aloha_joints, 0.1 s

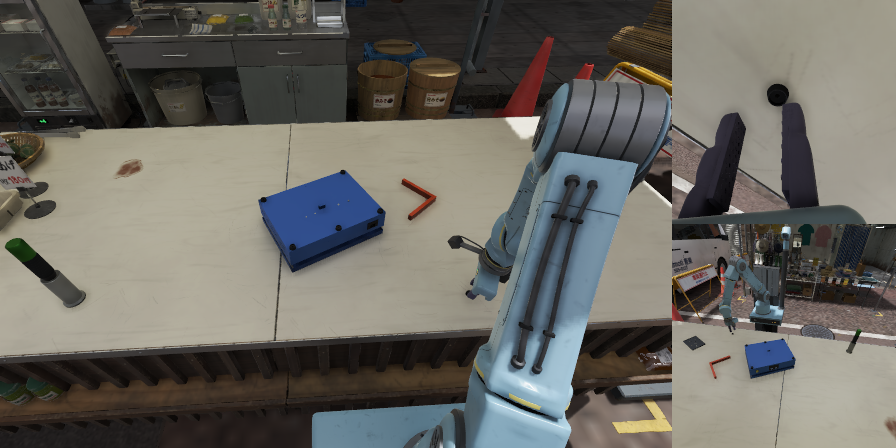R joints 23 38 -8 123 28 26 51, 440 -182 40, 7 12 -99, 87 -49 0, 28. Torso joints 475. Base. Camera 20 180 703, 69 -4 -72, -6 -100 0
[0.405, 0.662, -0.137, 2.147, 0.491, 0.462, 0.893, 0.39, 0.475, 0.000, 0.000, 0.000]

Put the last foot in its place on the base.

[0.540, 0.670, -0.015, 2.143, 0.508, 0.474, 0.833, 0.33, 0.474, 0.000, 0.000, 0.000]
